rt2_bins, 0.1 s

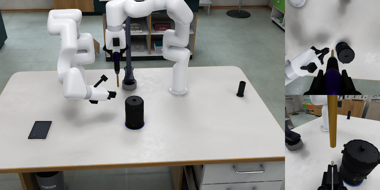R 367 -105 187, -46 78 -42, 86 50 0, 2. L 343 -68 408, 0 0 -100, -9 100 0, 35. Camera 1772 -24 1119, -83 5 -56, 6 100 0

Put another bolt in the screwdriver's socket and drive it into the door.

0 127 130 128 129 128 128 255 128 128 128 128 128 128 255
